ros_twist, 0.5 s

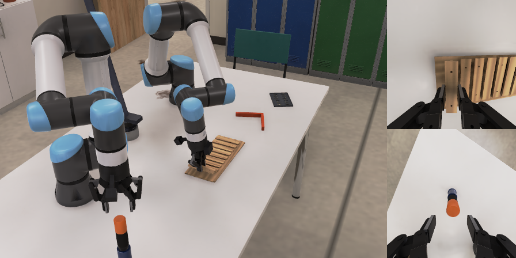R 439 -633 261, 1 -2 -100, -86 -50 0, 59. L 426 -118 53, 2 20 -98, 2 98 20, 22. Camera 1015 -1300 1013, -40 76 -52, 89 45 -2

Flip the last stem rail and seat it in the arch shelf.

right_twist: {linear: {x: -0.004, y: 0.000, z: -0.076}, angular: {x: 0.00, y: 0.00, z: 0.00}}
right_gripper: {position: 0.051}
left_twist: {linear: {x: -0.002, y: -0.001, z: -0.029}, angular: {x: 0.00, y: 0.00, z: 0.00}}
left_gripper: {position: 0.017}
